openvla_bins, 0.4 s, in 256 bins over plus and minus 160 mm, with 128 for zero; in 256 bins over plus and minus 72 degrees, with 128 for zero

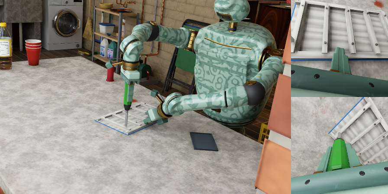R -70 1 1477, -8 94 34, -34 -35 87, 31. L 6 104 1578, -55 36 75, 76 -15 63, 0. Base. Camera 1415, 9 -94 -34

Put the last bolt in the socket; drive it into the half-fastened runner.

128 133 129 128 128 128 48 128 128 128 128 128 128 0 128 128 128
